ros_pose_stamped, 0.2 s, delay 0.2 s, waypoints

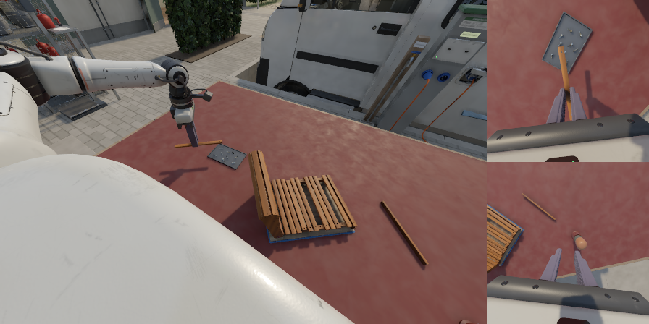R 380 -375 258, 0 0 -100, -34 -94 0, 32. L 418 480 89, 0 0 -100, -73 -68 0, 12. Base. Head 35 50. Camera 133 44 539, 53 37 -77, 57 -82 0
right_pose: {position: {x: 0.3804, y: -0.3752, z: 0.2580}, orientation: {x: 0.985, y: -0.173, z: -0.001, w: 0.000}}
right_gripper: {position: 0.0325}
left_pose: {position: {x: 0.4182, y: 0.4797, z: 0.0886}, orientation: {x: -0.917, y: 0.399, z: 0.002, w: 0.000}}
left_gripper: {position: 0.0125}
base: {forward: 0.0000, left: 0.0000, turn_left: 0.000}
head: {pan: 0.610, tilt: 0.872}

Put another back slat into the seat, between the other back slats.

right_pose: {position: {x: 0.3804, y: -0.3753, z: 0.2580}, orientation: {x: 0.986, y: -0.170, z: -0.001, w: 0.000}}
left_pose: {position: {x: 0.4616, y: 0.4002, z: 0.0986}, orientation: {x: -0.848, y: 0.529, z: 0.001, w: -0.002}}
left_gripper: {position: 0.0094}
base: {forward: 0.0003, left: 0.0000, turn_left: 0.000}
head: {pan: 0.604, tilt: 0.872}
